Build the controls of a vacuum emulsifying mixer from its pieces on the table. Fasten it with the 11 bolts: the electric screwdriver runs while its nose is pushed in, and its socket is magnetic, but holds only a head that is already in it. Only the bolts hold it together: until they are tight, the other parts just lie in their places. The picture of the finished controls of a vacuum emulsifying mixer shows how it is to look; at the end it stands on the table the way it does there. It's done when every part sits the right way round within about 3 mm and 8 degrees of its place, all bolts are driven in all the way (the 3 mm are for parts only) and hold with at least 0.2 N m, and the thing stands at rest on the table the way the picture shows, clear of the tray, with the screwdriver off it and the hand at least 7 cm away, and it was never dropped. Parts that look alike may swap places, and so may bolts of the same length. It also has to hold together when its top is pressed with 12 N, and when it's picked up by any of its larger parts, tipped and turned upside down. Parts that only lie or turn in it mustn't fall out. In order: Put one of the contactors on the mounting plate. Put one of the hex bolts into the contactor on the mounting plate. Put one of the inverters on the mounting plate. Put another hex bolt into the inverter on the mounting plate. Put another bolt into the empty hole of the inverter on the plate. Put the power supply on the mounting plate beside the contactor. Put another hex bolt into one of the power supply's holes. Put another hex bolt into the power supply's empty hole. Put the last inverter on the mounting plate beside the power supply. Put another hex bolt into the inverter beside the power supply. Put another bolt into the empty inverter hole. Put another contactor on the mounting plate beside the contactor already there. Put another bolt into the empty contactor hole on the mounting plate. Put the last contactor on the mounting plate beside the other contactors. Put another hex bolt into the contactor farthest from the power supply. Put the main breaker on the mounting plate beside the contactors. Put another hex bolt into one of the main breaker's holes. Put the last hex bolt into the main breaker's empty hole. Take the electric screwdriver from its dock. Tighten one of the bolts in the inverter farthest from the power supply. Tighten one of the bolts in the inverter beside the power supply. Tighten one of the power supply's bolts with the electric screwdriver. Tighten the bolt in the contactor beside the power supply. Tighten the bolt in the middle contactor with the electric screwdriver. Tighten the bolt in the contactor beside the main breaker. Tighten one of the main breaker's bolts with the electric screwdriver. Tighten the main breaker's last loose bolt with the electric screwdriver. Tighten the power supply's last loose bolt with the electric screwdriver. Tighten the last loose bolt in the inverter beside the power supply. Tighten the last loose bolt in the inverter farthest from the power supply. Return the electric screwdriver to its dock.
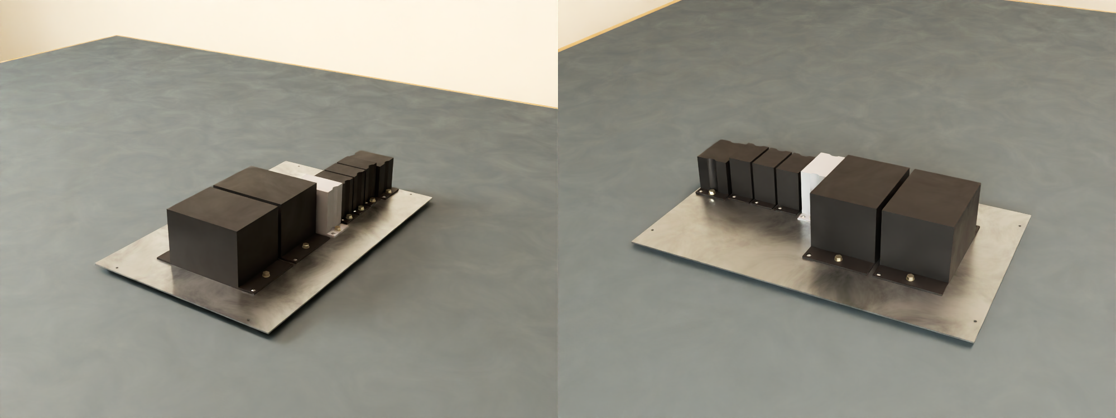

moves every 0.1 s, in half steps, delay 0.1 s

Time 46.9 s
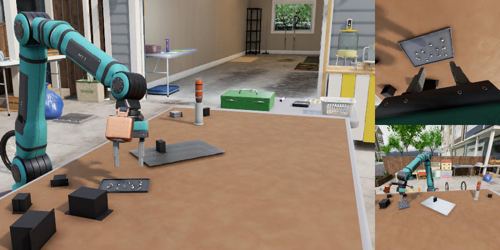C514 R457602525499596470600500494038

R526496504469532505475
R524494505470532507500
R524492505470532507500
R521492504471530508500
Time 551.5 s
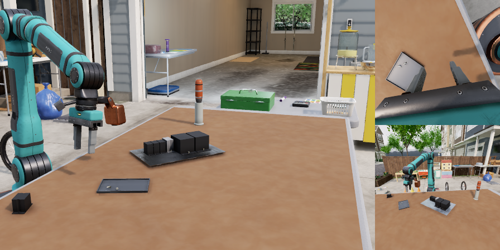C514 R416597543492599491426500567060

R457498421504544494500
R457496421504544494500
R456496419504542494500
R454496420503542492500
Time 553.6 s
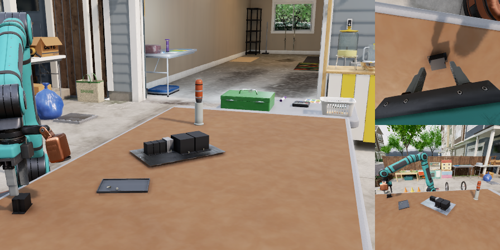C514 R390606492504600500498500600060

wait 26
R499498503
R499508503
R497520503
R497532503
R499536503
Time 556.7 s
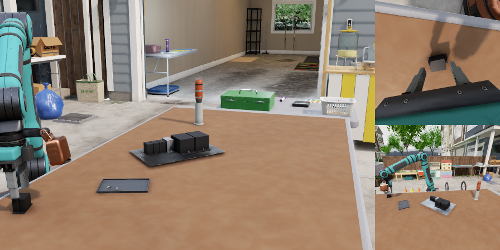C514 R390609492504600500498500600060

R499534503
R501528502
R501520502
R501514502
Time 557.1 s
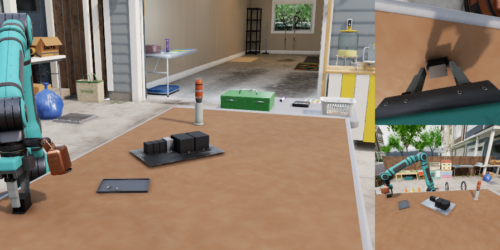C514 R390615492504600500498500600060

R499510503
R497506503
hold
hold
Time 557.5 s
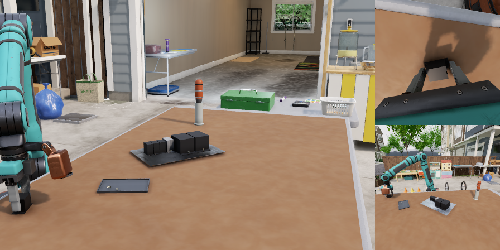C514 R390617492504600500498500600060

hold
R499498503500500500460
R499498503500500500460
R499498503500500500460
R498498501500500500490
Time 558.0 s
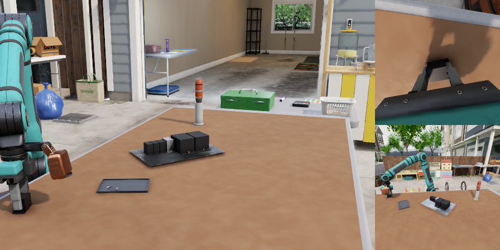C514 R390617492504600500498500600041

R498498501500500500490
R498498501500500500490
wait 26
R499494503
R499478503
R502456505
R506436515
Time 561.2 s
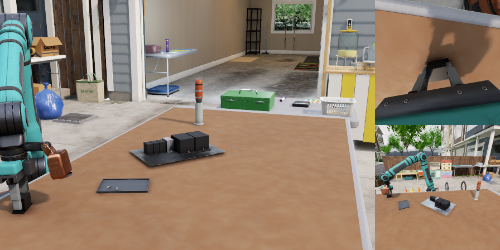C514 R390615492504600500498500600041

R516428528500498500500
R530432554500492500500
R545444578500488500500
R558466597500486500500
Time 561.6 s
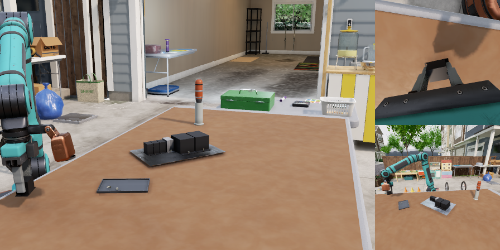C514 R394603498504600500495500600041

R565486605501486497500
R570498609501484497500
R570502609501484497500
R570506609502484499500
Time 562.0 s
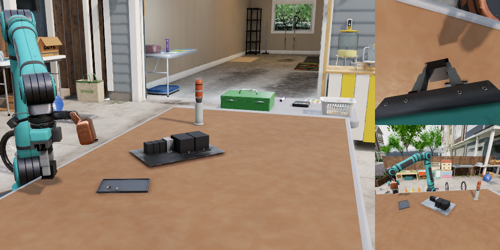C514 R405601517504600500485500599041

R568508610502484499500
R567508608502484499500
R565504609501484497500
R565502609501484497500
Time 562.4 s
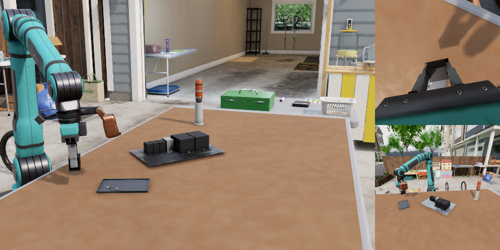C514 R418603536503600501475500597041

R566504611501484497500
R570504609501484497500
R571506608502486499500
R571504607502484499500
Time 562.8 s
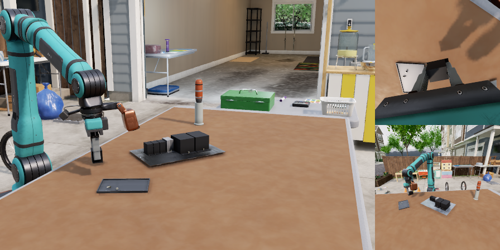C514 R431604558504600501465500594041

R568504610502484499500
R566502611501484497500
R564502612501486497500
R562506606501486497500
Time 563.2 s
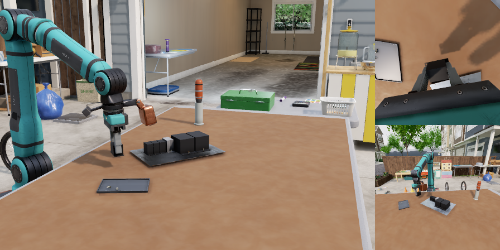C514 R442605575504600501457501590041

R556512598502488499500
R548518584502492499500
R538522566502496499500
R526524545
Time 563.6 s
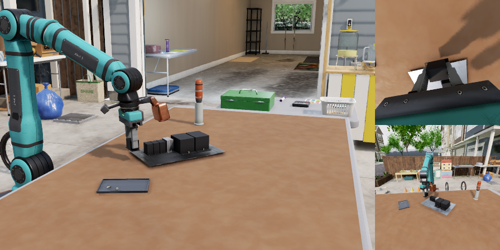C514 R452607592504600502451500587041

R516524528
hold
R502506505
hold
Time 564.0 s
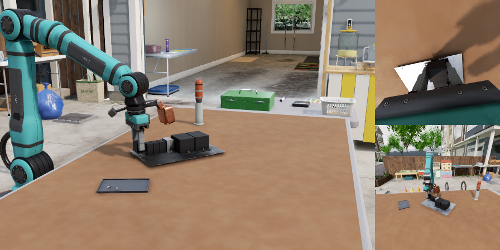C514 R455611597504600502451500587041

hold
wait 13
R501502502
R505508502
R508514503
